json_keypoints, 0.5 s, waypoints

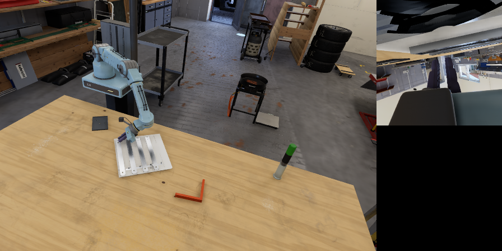R 524 421 797, 49 -62 -61, 78 62 0, 11. Base. Camera 1413 1034 1691, -79 -19 -58, -32 94 12
{"arm": {"points": [465.1, 495.7, 869.9, 512.3, 411.5, 796.9, 536.7, 430.9, 796.9]}, "base": [0.0, 0.0, 0.000]}

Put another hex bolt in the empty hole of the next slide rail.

{"arm": {"points": [480.3, 482.2, 917.7, 493.9, 439.4, 805.3, 518.3, 458.7, 805.3]}, "base": [0.0, -0.1, 0.000]}
